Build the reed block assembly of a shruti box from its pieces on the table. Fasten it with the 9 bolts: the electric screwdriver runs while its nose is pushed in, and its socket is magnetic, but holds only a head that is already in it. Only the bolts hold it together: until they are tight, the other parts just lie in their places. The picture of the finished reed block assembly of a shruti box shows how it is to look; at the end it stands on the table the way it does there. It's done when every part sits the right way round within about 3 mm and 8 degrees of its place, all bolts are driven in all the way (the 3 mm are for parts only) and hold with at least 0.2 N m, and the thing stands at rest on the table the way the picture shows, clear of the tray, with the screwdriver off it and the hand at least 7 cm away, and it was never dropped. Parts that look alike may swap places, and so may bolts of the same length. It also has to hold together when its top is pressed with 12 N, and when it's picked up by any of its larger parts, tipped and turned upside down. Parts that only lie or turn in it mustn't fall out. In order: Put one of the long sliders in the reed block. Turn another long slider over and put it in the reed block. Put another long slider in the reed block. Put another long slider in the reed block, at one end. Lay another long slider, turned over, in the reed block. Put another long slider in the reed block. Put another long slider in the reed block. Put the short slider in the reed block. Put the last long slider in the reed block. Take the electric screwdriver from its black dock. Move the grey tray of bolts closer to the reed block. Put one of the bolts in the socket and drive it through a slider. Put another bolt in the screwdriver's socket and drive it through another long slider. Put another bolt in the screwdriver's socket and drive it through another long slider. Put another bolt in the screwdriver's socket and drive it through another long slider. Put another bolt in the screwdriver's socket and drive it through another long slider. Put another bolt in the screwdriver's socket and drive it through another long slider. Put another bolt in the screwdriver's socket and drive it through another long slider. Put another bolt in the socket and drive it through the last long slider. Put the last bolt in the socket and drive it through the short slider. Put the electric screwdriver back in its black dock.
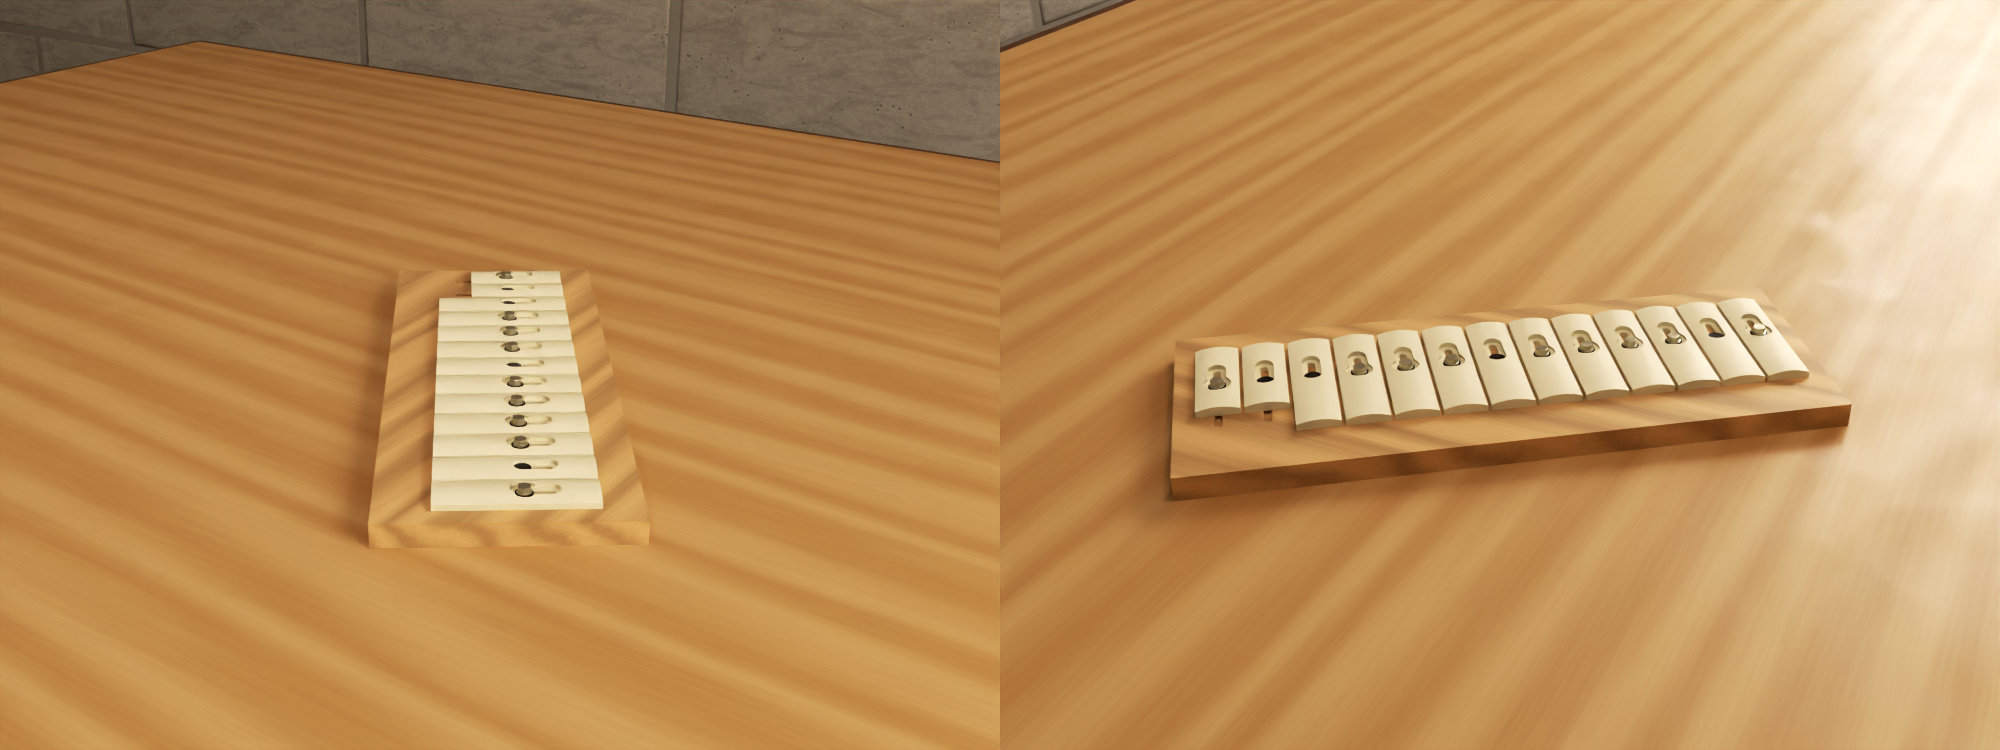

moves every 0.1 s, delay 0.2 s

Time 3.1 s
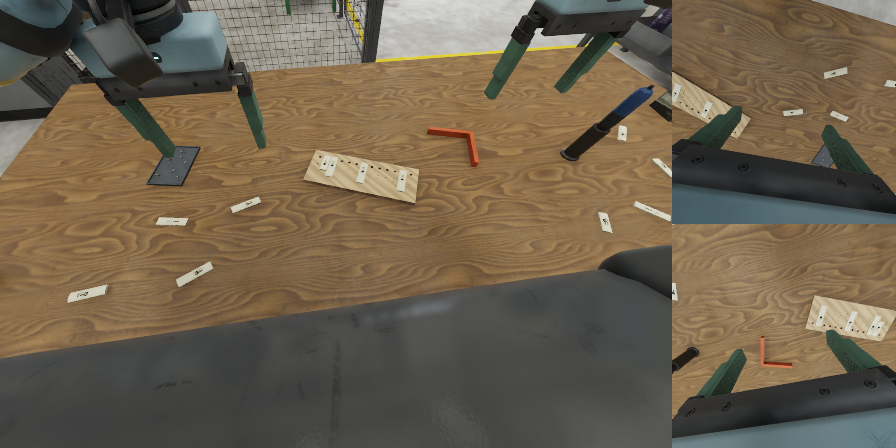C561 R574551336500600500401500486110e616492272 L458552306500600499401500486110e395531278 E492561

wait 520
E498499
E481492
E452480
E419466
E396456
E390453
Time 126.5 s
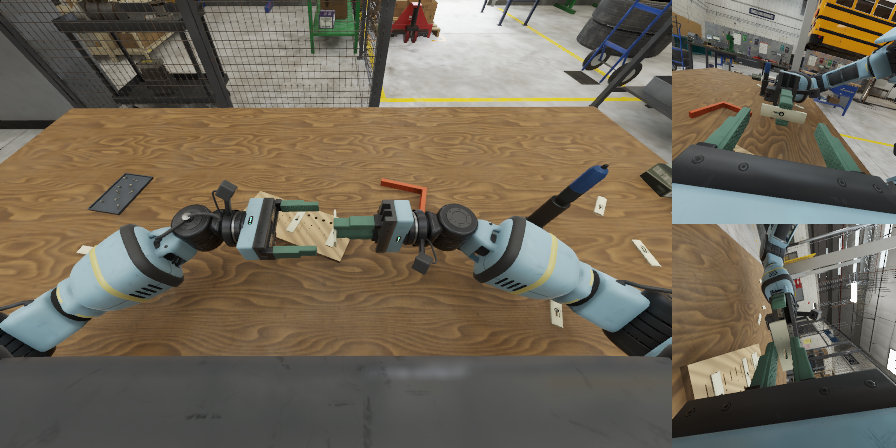C555 R498587306400500500500400499020e615585260 L491586306600497501501500400089e381590252 E500555

L512501499501500498491
R500500500 L510500500
L508500501
L504500501
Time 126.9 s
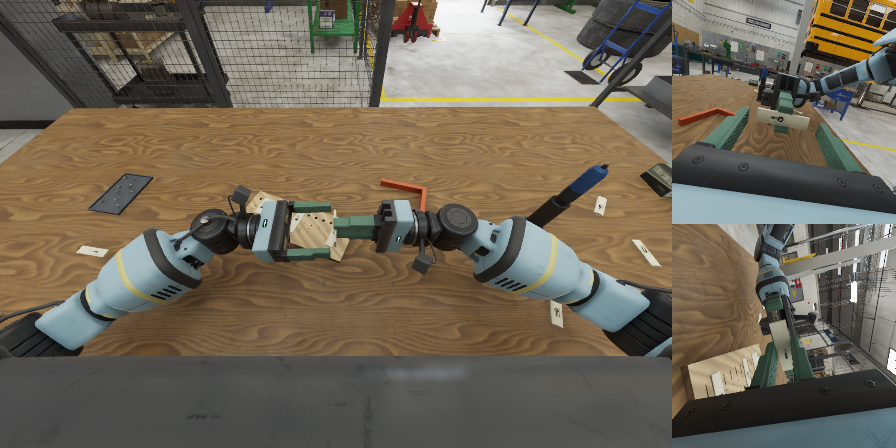C555 R498587306400500500500400499020e614585260 L497586305600492500500501400086e385593253 E500555

hold
L500500500500500500486
hold
hold
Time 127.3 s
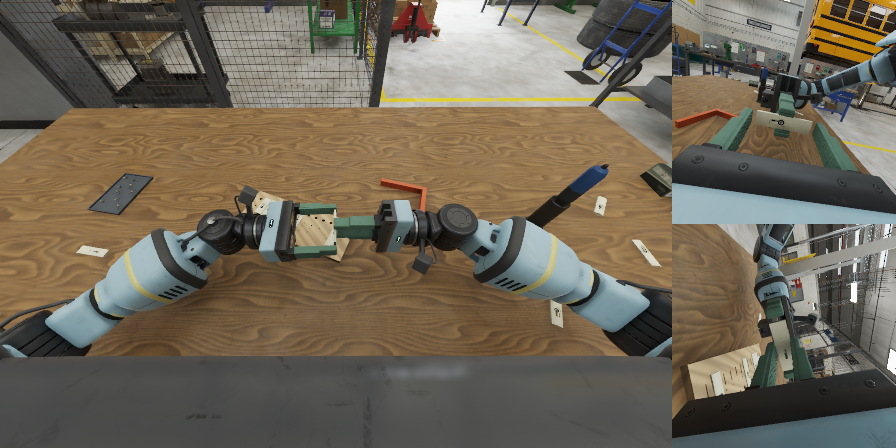C555 R498587306400500500500400499020e614585260 L499586306600492500500500400076e387594254 E500555

hold
L500499499500500500496
hold
hold
L500500500
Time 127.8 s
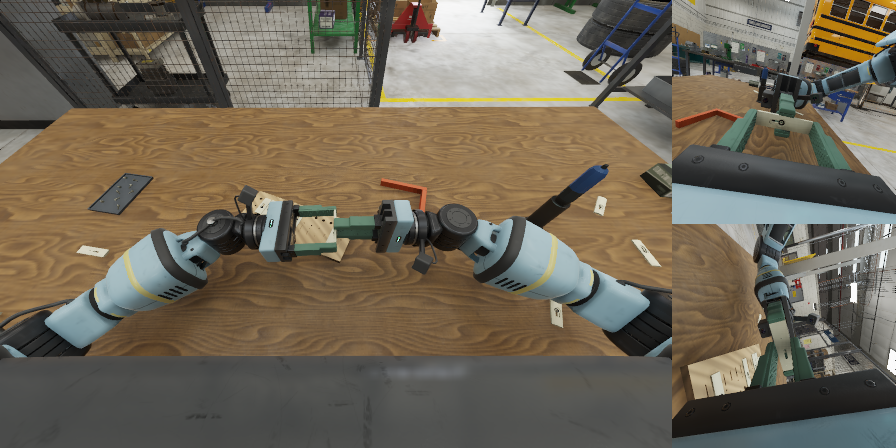C555 R498587306400500499500400499020e614585260 L499586306600492500500500400072e387593254 E500555

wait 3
R500500501500500500517
hold
hold
R500500499
hold
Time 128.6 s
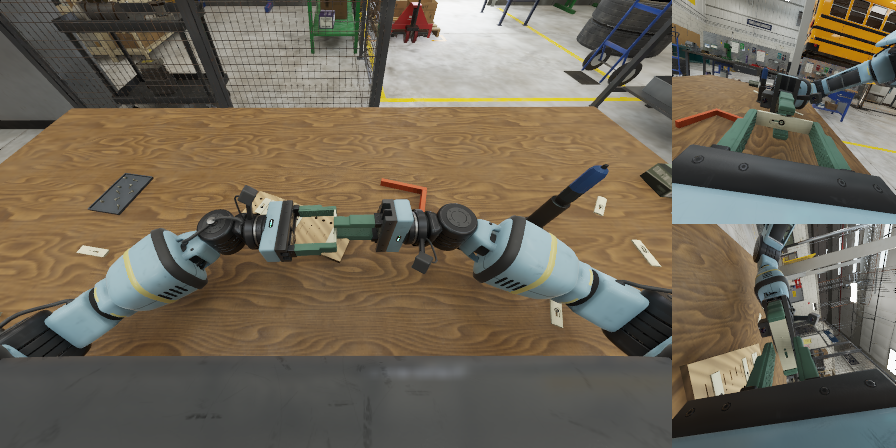C555 R498587306400500500500400500034e614585260 L499586306600492500500500400072e387593254 E500555

hold
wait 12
R502500500 L498500500
R514500499 L487501501
R528500498500500500504e514500481 L476503503500501501500
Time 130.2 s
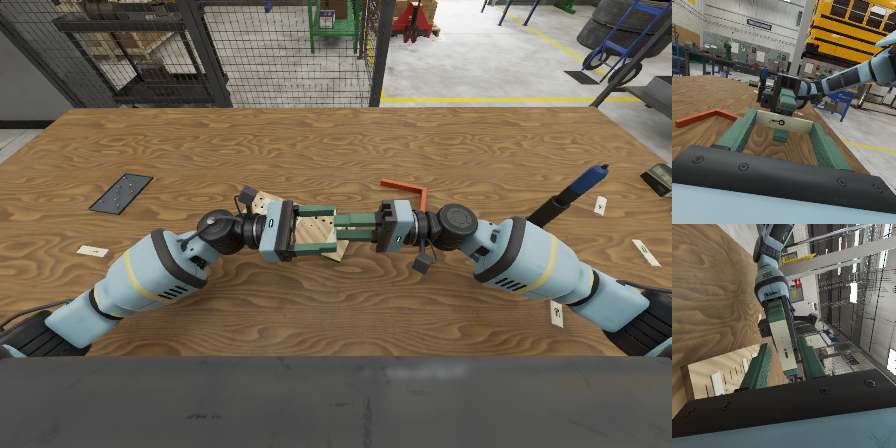C555 R498587306400500499500400500037e614585260 L499586306600492500500500400072e387594254 E500555

R536500498501500498500 L474506506500502506500
R538501497501500494500 L477507510500503512500
R543500495502501490500 L481509512501504519500
R549499492503502487504 L484510513501506526500
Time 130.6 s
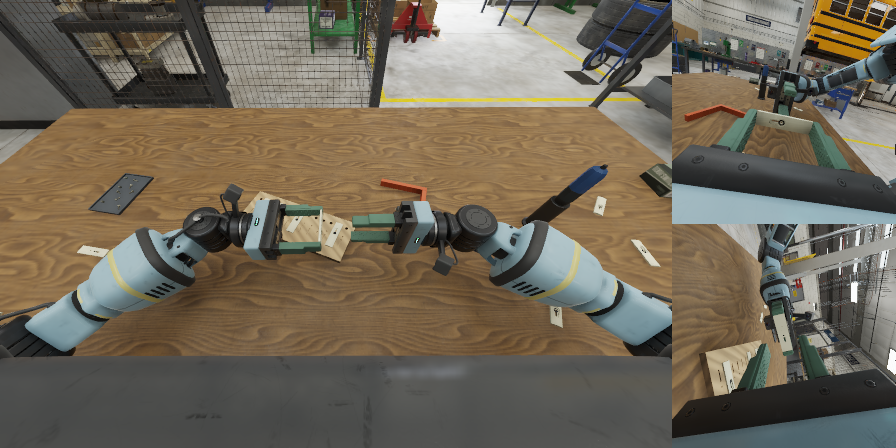C555 R508587305400502500498400499041e620584254 L491588307600496499499501400072e382591252 E500555

R552500490503502485500 L485510515502507529500e494457531
R552501489503502485503 L485511517503507530500
R553501489502503485500 L484512518504507530500
R554501489501503485504 L484513518505506529500
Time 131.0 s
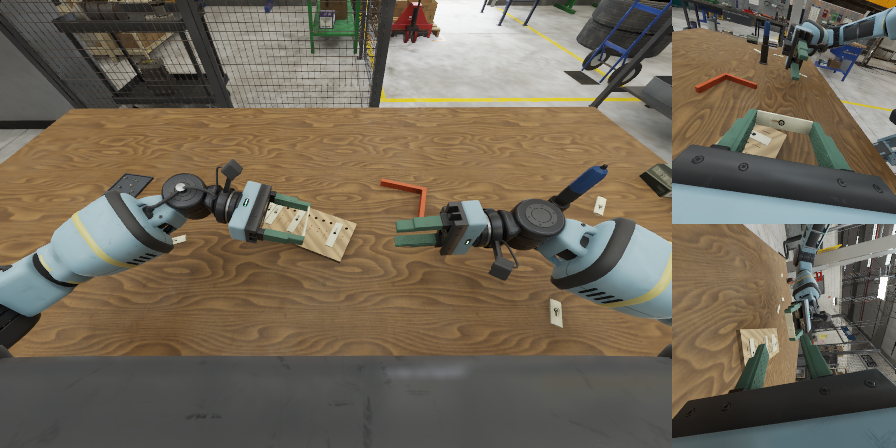C555 R532587301403523504477403495048e637564239 L482593314593536489488501401072e378571266 E500555

R554499490501503485500 L484514517506506529500
R552498491501504485503 L483515517506507529500
R551498491500505485500 L483515518507507529500
R551499491499505486504 L483514518508507529500
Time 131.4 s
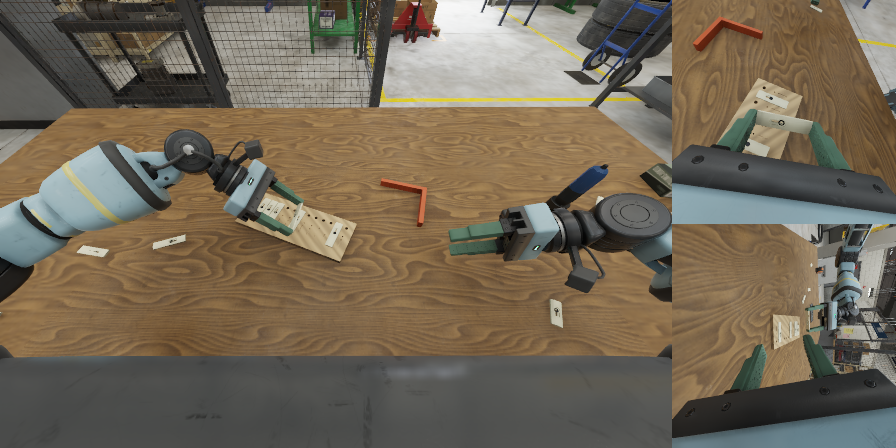C555 R553587297410542509457410495052e643550228 L476598320571569486480501402072e382562274 E500555

R554500491498505486500e500465472 L483514519509507529500
R555502490498506486503 L483515520509507528500e525481520
R553503490498507486500 L485516518509506526500
R552505490497507486503e495476479 L488514516509505523500
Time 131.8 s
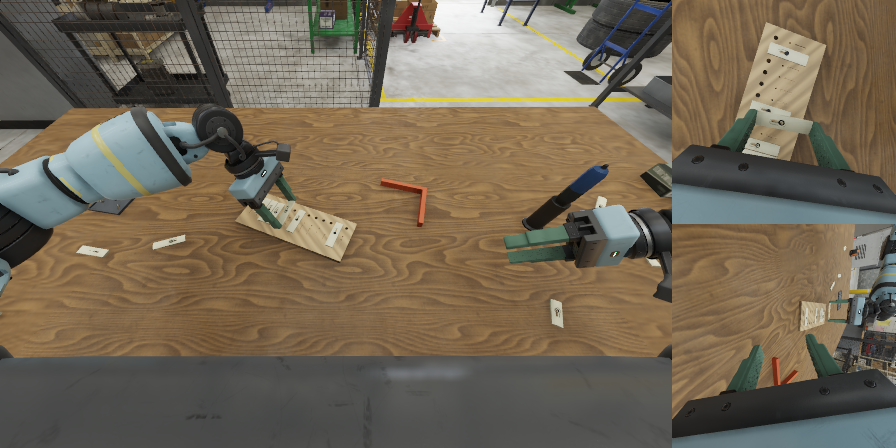C555 R580586292424563515436423501062e644527212 L467605330527596491467500405072e395550286 E500555

R552506490496507486500 L493518510505504514500
R553506491496508486504 L497518505
R552508492496509487500 L499513501
R554509492495509488503
